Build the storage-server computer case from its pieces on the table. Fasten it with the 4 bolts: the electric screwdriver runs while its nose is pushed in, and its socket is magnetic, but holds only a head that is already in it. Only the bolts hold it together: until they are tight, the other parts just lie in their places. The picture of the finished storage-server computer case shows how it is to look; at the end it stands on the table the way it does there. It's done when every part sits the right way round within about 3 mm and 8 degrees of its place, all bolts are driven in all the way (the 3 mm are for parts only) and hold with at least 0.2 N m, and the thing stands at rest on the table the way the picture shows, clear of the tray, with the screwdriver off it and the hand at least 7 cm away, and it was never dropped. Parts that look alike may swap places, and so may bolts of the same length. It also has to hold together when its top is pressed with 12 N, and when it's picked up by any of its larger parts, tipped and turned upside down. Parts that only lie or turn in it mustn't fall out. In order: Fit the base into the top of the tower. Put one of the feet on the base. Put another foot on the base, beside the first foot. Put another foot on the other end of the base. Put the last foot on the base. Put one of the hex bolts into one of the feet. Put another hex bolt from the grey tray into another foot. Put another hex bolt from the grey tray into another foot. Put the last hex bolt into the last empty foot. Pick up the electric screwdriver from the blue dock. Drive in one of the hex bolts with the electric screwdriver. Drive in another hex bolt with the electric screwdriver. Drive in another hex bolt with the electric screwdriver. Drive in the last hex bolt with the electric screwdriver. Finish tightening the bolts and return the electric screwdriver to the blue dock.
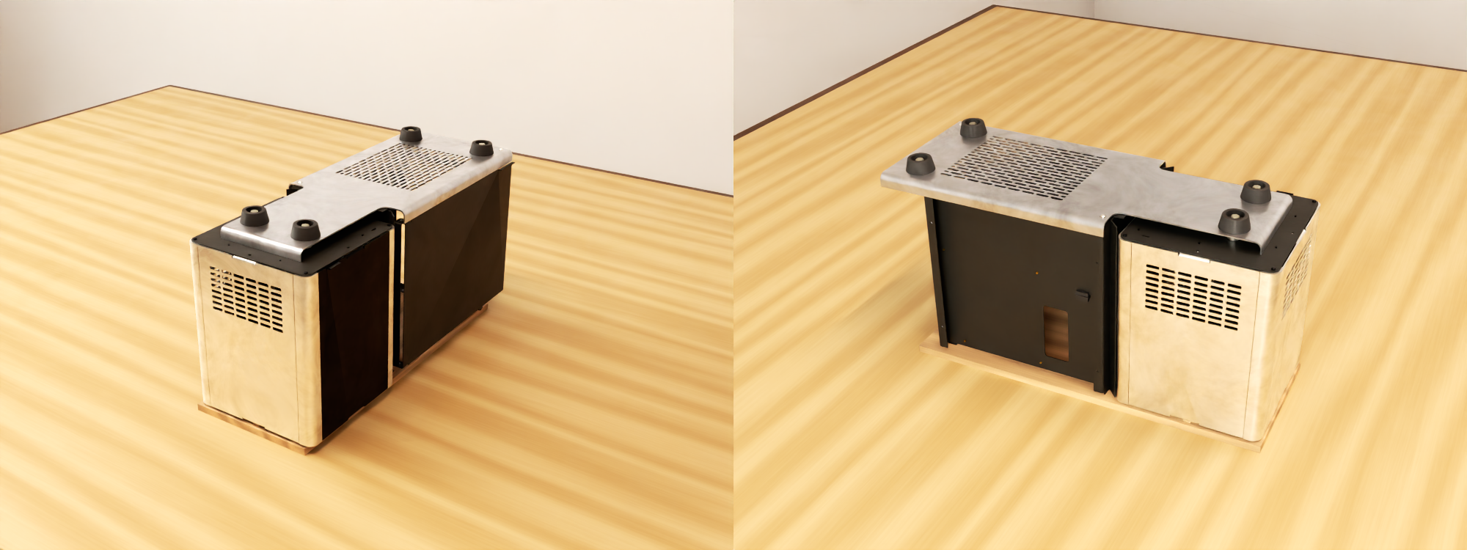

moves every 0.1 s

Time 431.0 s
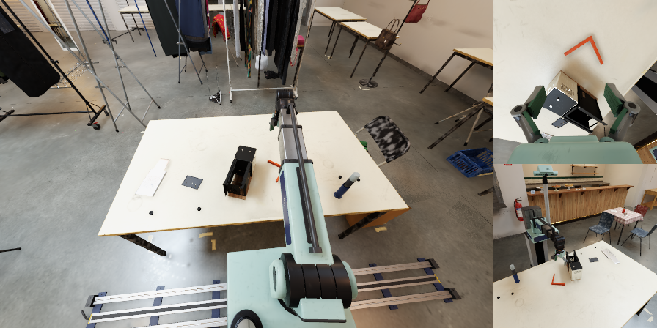C552 R539657422500600501553500415096e538603397

R448514486500468501500
R448513486500468501500
R448512486500468501500
R448513486500469500500
R446514486500470500500
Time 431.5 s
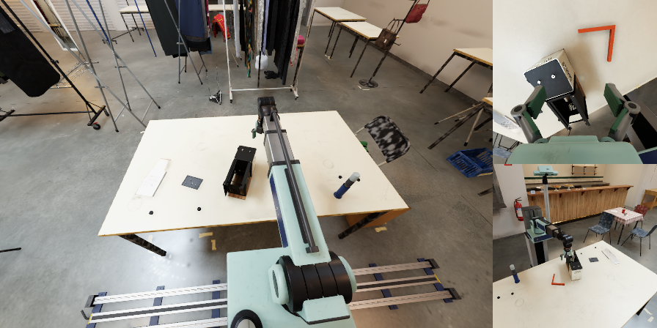C552 R518662416500600500584500446096e521608392

R444515486500473500500
R447519487500478500500
R453522488500484501500
R466524491
R478523494500495501500
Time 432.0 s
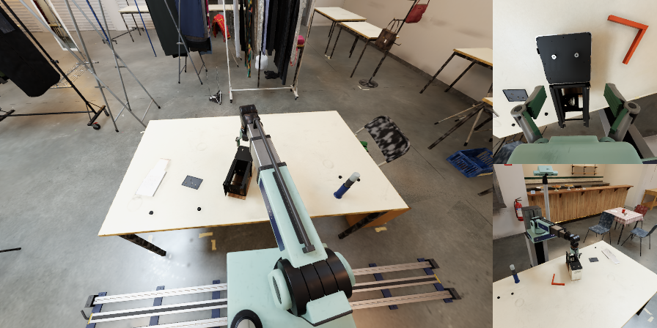C552 R499670411500600500596500472096e505614388

R488517497
R494511498
hold
hold
R500501500
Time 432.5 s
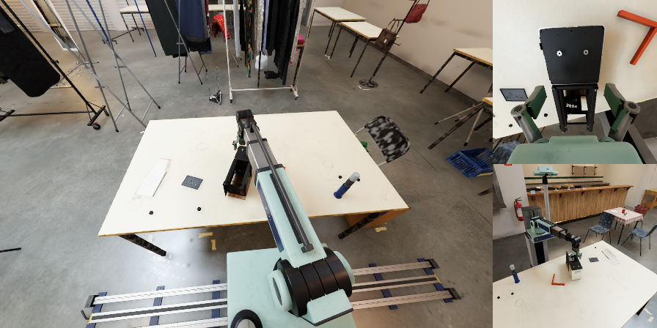C552 R496674410500600501597500474096e502618387

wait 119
R500499500
R499497500
R494493500
R484488501
R471488501
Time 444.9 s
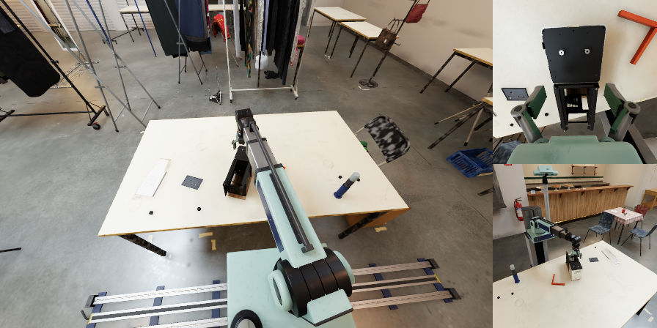C552 R494673411500600501597501474096e501617387

R457495502
R445505503499499500500
R437512503
R433516503500498500500
R432517502500498500500
